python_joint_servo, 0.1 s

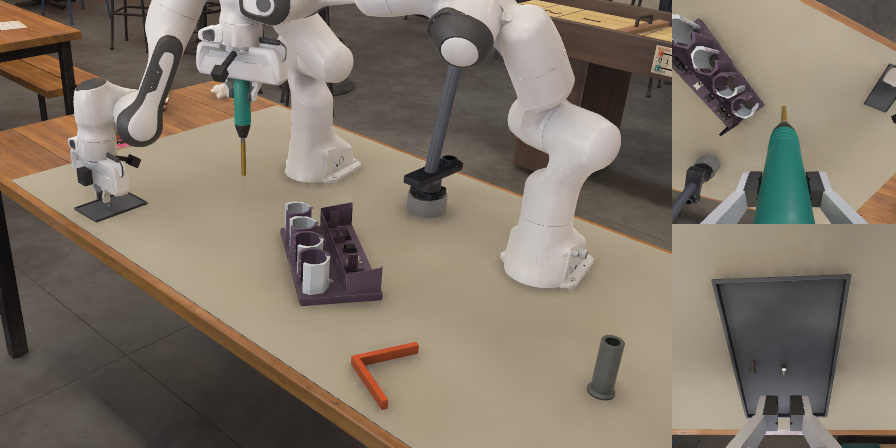R joints -9 33 -8 122 10 26 -24, 601 -532 38, 1 0 -100, 0 100 0, 9. L joints 13 34 58 85 -30 77 96, 430 -202 346, 1 1 -100, 37 -93 -1, 36. Camera 1479 1068 888, -65 -61 -46, -70 72 4
right.servo_j([-0.161, 0.574, -0.132, 2.126, 0.167, 0.452, -0.418])
right.gripper.move(0.009)
left.servo_j([0.231, 0.598, 1.011, 1.486, -0.529, 1.349, 1.668])
left.gripper.move(0.036)

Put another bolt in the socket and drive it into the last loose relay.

right.servo_j([-0.163, 0.582, -0.129, 2.129, 0.169, 0.441, -0.421])
right.gripper.move(0.010)
left.servo_j([0.231, 0.597, 1.011, 1.484, -0.529, 1.351, 1.667])
left.gripper.move(0.026)
